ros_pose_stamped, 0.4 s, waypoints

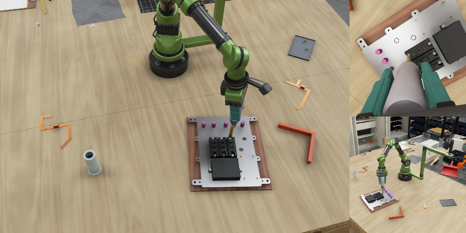R 455 117 195, 10 14 -98, 83 -56 0, 39. Camera 1047 -240 1033, -59 15 -79, 24 97 0
pose: {position: {x: 0.4547, y: 0.1166, z: 0.1952}, orientation: {x: -0.879, y: -0.469, z: -0.078, w: 0.041}}
gripper: {position: 0.0395}

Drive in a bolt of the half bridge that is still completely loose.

pose: {position: {x: 0.4800, y: 0.0808, z: 0.2046}, orientation: {x: -0.878, y: -0.470, z: -0.077, w: 0.040}}
gripper: {position: 0.0301}
